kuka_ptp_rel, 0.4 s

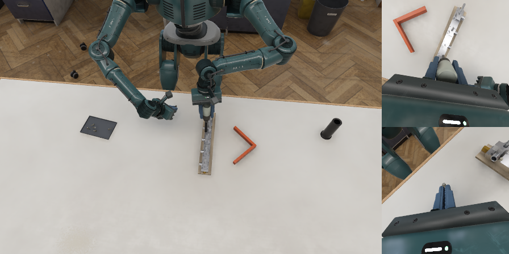R joints 69 20 -95 69 118 -80 74, 399 -27 48, -57 38 -73, 55 83 0, 3. L joints 78 35 -83 103 66 -90 79, 497 133 168, 25 6 -97, 22 -98 0, 32. Torso joints 394. Base. Camera 1078 169 1035, -51 -9 -86, -12 99 -3

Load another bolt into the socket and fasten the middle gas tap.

R: PTP_REL {A1 -5.07, A2 -0.09, A3 3.41, A4 3.03, A5 4.34, A6 10.54, A7 9.71}
R: GRIP(0.0)
L: GRIP(0.0)
